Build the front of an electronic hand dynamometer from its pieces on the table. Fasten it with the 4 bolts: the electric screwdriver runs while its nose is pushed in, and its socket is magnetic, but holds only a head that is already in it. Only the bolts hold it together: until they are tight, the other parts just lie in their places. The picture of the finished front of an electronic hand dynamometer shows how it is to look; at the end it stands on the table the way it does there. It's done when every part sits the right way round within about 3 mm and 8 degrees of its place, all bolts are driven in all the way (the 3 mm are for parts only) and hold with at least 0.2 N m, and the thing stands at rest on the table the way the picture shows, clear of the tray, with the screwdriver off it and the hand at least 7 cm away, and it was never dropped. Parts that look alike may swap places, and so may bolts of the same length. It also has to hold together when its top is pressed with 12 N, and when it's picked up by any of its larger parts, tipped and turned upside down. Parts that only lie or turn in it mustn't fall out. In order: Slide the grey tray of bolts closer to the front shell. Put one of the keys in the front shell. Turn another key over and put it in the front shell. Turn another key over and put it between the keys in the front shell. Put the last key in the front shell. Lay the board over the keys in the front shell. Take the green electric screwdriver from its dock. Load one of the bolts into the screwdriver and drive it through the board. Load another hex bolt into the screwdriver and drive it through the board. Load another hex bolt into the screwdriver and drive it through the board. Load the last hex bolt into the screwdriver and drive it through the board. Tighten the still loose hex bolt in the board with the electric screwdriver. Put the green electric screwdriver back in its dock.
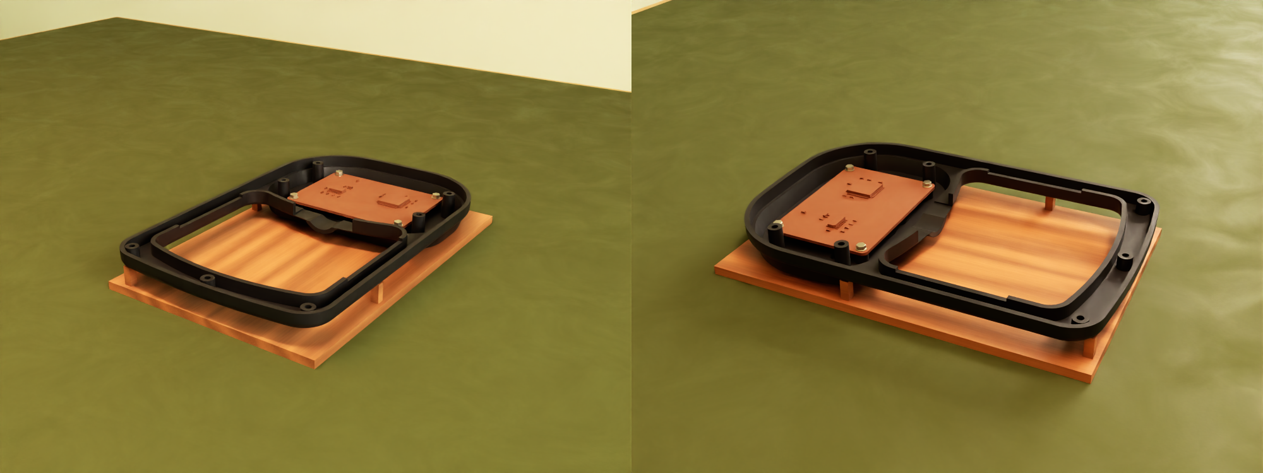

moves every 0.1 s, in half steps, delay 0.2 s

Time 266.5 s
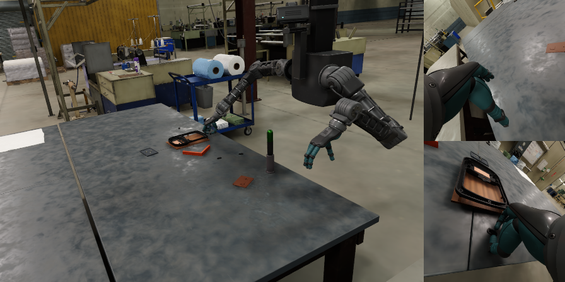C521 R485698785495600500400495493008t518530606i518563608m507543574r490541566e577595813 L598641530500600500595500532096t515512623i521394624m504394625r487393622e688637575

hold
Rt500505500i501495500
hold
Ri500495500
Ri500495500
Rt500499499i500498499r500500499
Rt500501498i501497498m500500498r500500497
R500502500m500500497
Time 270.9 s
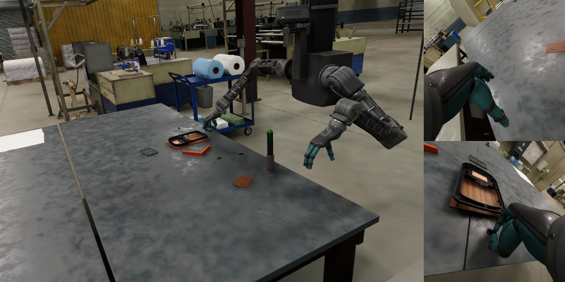C521 R485693785495600500400495493001t518534606i519557608m507544566r490542559e578590814 L598641530500600500595500532096t515512623i521394624m504394625r487393622e688637575

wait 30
R498494500
R498476498
R492458496502498500500
R475456485508492500500
R455466470514484501500
R438480457520478499500
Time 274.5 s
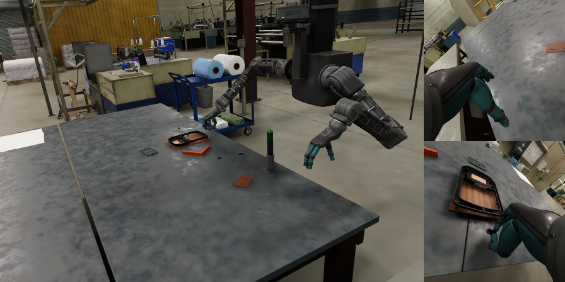C521 R484688785495600500400495492001t518534606i519557608m507544566r490542559e578587814 L598641530500600500595500532096t515512623i521394624m504394625r487393622e688637575

R428488449524474499500
R422492448526474501500
R418492450526472501500
R418494450526472501500
R418496448526472501500
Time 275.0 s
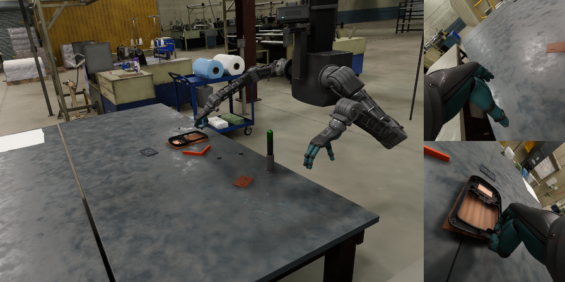C521 R468683775494598517404499473001t518534606i519557608m507544566r490542559e572603808 L598641530500600500595500532096t515512623i521394624m504394625r487393622e688637574

R420498448526472503500
R422498448526472503500
R426500450528472501500
R434504455526474501500
R444516461520480503500
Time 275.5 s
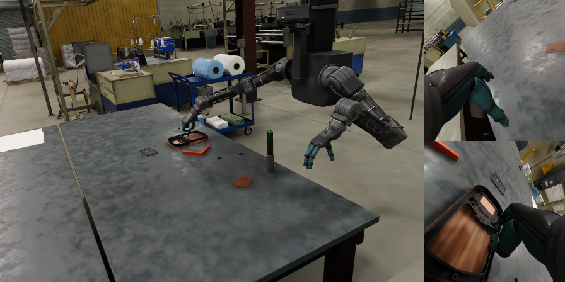C521 R447682762486592536414507450001t518534606i519557608m507544566r490542559e556617790 L598641530500600500595500532096t515512623i521394624m504394625r487393622e688637574

R457528474514486503500t501503499
R479536487508492500500
R494534498
R500522502
hold
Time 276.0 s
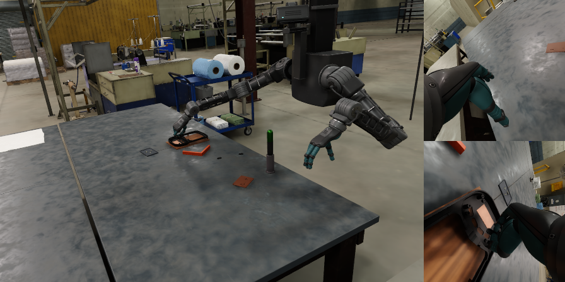C521 R433686754479585548423515438001t518534606i519557608m507544566r490542559e545620772 L598641530500600500595500532096t515512623i521394624m504394625r487393622e688637574

hold
R500500500
hold
hold
hold
hold
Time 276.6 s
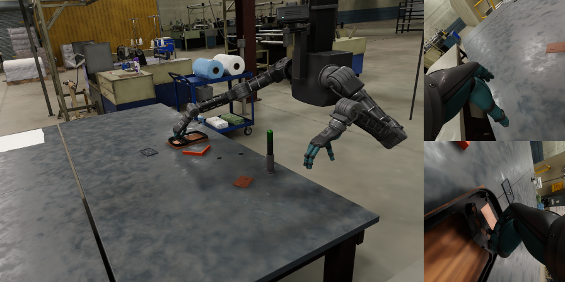C521 R433689755479585548423515438001t519534606i519557608m507544566r490542559e545621771 L598641530500600500595500532096t515512623i521394624m504394625r487393622e688637575

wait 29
Rt500503498
hold
hold
hold
hold
hold
hold
hold
hold
hold
hold
R498504500
R496512502
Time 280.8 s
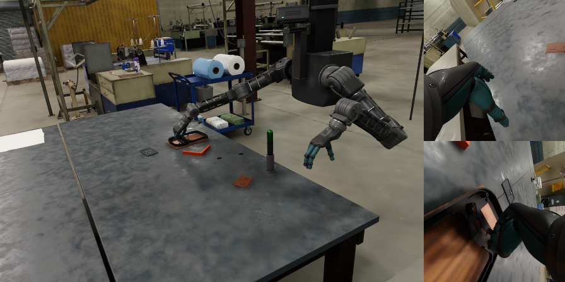C521 R433689754479585548423515438001t518534606i519557608m507544566r490542559e545621771 L598641530500600500595500532096t515512623i521394624m504394625r487393622e688637575

R496514502
R498512502
R498508500
R500508498
R502506496
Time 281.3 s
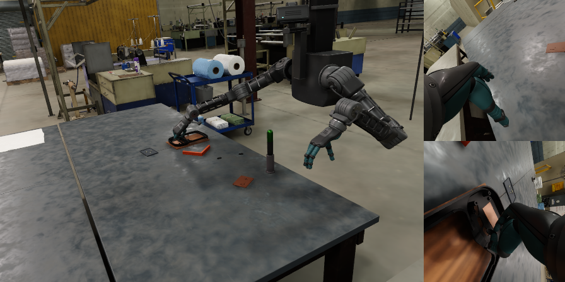C521 R433692755479585548423515438001t518534606i519557608m507544566r490542559e544622769 L598641530500600500595500532096t515512623i521394624m504394625r487393622e688637575

hold
R504502498i500497499
R504502496
R504502496
hold
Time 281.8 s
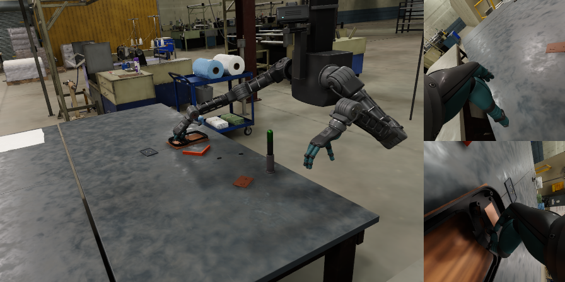C521 R433693754479585548423515438001t518534606i519557608m507544566r490542559e544622769 L598641530500600500595500532096t515512623i521394624m504394625r487393622e688637575

R502502498
R502504500
hold
hold
Rt501503499
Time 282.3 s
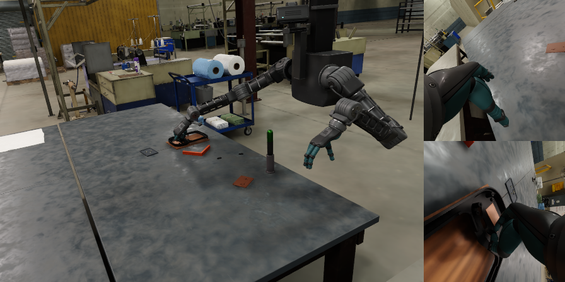C521 R434693754479585548423515438001t518534606i518557608m507544566r490542559e545623769 L598641530500600500595500532096t515512623i521394624m504394625r487393622e688637575

hold
hold
hold
hold
hold
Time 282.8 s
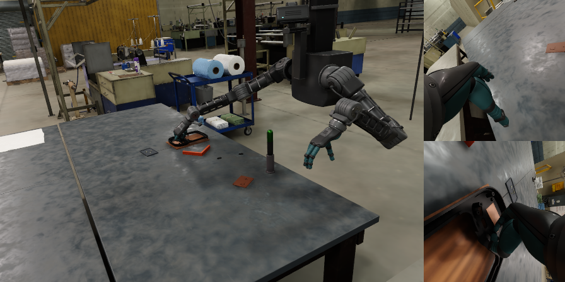C521 R434693754479585548423515438001t518534606i519556608m507544566r490542559e545623769 L598641530500600500595500532096t515512623i521394624m504394625r487393622e688637575

Rt500502499i500498499
Rt500501500i500499500
Rt500498500i500502500
Rt500497501i500503500
Rt500498500
Ri499502500
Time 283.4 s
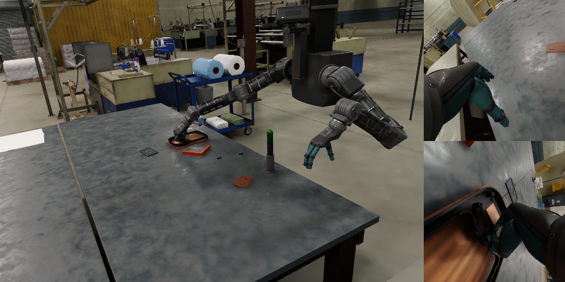C521 R434693754479585548423515438002t518534606i519557608m507544566r490542559e545623769 L598641530500600500595500532096t515512623i521394624m504394625r487393622e688637575

hold
Ri500501500
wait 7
R500498500
R500492500
R500486500t500501500m500500502r500500502
R498482500m500499505r500499504
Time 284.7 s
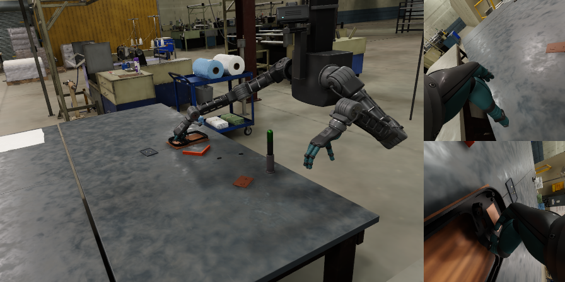C521 R434693754479585548423515438005t518532606i518560608m507544566r490542559e545623769 L598641530500600500595500532096t515512623i521394624m504394625r487393622e688637575

R498480500m500500506r500499505
R498478500m500500505r500499504e499486514
R500482500m500500504r500500503
R500490500
hold
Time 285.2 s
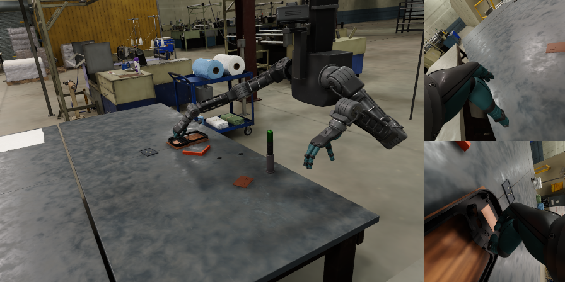C521 R434689754479585548423515438004t518533606i518560608m507544572r490540564e545621772 L598641530500600500595500532096t515512623i521394624m504394625r487393622e688637574

Rr500500501
hold
hold
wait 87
R500486500
R500466502
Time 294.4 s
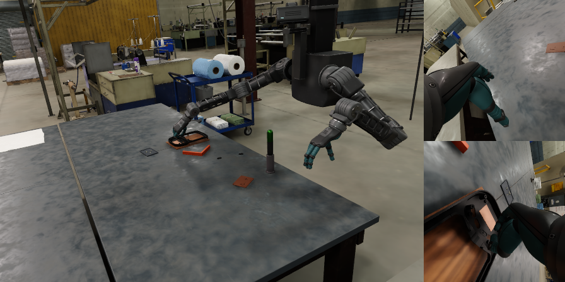C521 R434688754479585548423515438004t518533606i518560608m507543574r490541566e545620772 L598641530500600500595500532096t515512623i521394624m504394625r487393622e688638574

R500452502
R500454502
R502468500
hold
R500498500
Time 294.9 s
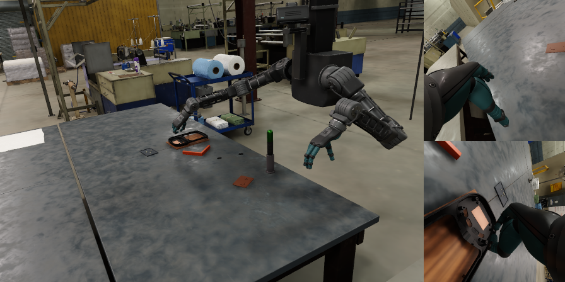C521 R434679754479585548423515438004t518533606i518560608m507543574r490541566e545618776 L598641530500600500595500532096t515512623i521394624m504394625r487393622e688638574

hold
hold
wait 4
Rt501502500i499503502
Rt505509501i498514510m499499498r500499499
Rt511527496i502529515m499500498r500499497
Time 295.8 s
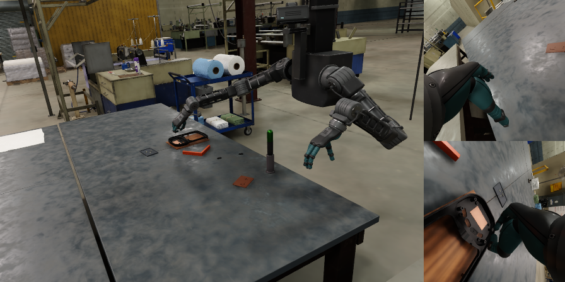C521 R434678754479585548423515438004t518533606i518561608m507543574r490541566e545617776 L598641530500600500595500532096t515512623i521394624m504394625r487393622e688638574

Rt513537490i510540510m499499494r500498496
Rt509533488i510528504m500498492r500499496
Rt505516493i507518498r500499496
Rt502508496i504508498m500498496r500499497
Rt501505497
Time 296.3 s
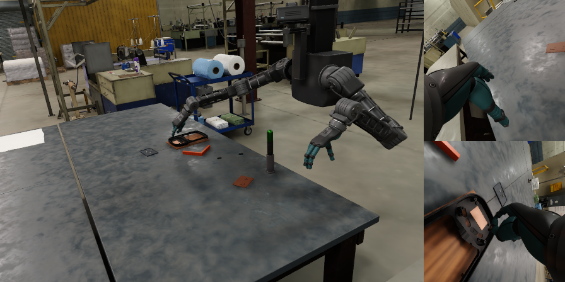C521 R434678754479585548423515438000t531572598i526603623m506542566r490539561e545617776 L598641530500600500595500532096t515512623i521394624m504394625r487393622e688638574

Rt500504498
hold
hold
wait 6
R500500502498502500500
R502504504492504500500
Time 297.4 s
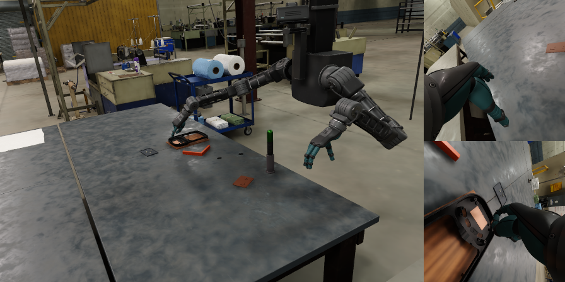C521 R434678754479585548423515438000t533578595i529610621m506540564r490538559e545617776 L598641530500600500595500532096t515512623i521394624m504394625r487393622e688638574

R504508510484508499500
R505512516476514497500
R507514520470518497500
R507514520466518496500
R507516522466518496500
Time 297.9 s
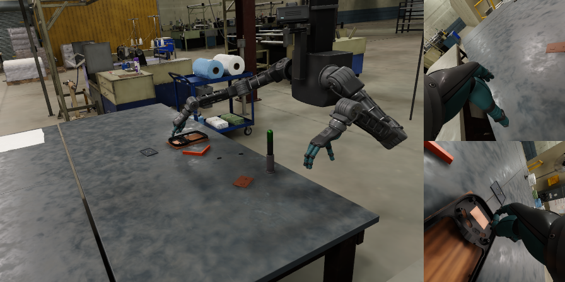C521 R435680756483591537419509443000t533578594i529610621m506540564r490538559e546618777 L598641530500600500595500532096t515512623i521394624m504394625r487393622e688638574

R509516522466518496500
R509516522466518496500
R507514522468518498500
R505514518472516499500
R503512512478512497500
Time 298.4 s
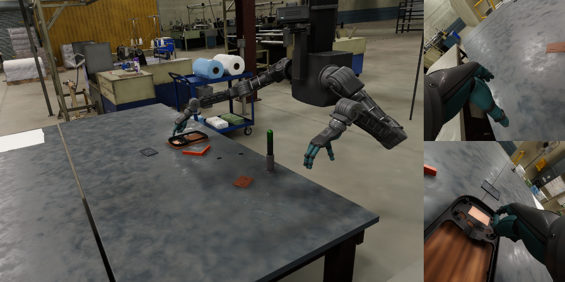C521 R437684761490599510410496456000t533578594i529610621m506540564r490538559e550620781 L598641530500600500595500532096t515512623i521394624m504394625r487393622e688638574

R502508506486508497500
hold
hold
hold
hold
